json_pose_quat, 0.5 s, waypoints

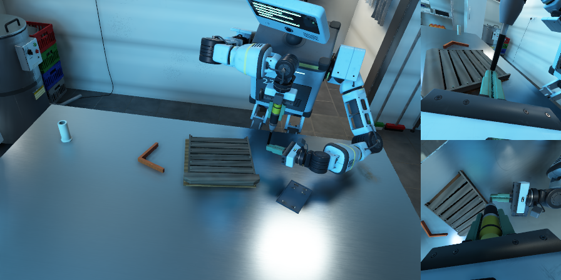R 450 26 271, 0 0 -100, 0 100 0, 32. L 452 37 114, -20 -97 -15, -98 20 0, 2. Base. Camera 1493 109 937, -74 -24 -63, -36 93 7
{"right": {"position": [0.450, 0.026, 0.271], "rotation": [0.001, -0.001, 1.000, 0.000], "gripper": 0.032}, "left": {"position": [0.452, 0.037, 0.114], "rotation": [0.504, 0.479, -0.589, 0.411], "gripper": 0.002}, "base": [0.000, 0.000, 0.000]}

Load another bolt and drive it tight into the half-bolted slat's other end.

{"right": {"position": [0.452, 0.027, 0.270], "rotation": [-0.002, -0.001, 1.000, -0.001], "gripper": 0.015}, "left": {"position": [0.453, 0.037, 0.114], "rotation": [0.504, 0.479, -0.589, 0.412], "gripper": 0.003}}
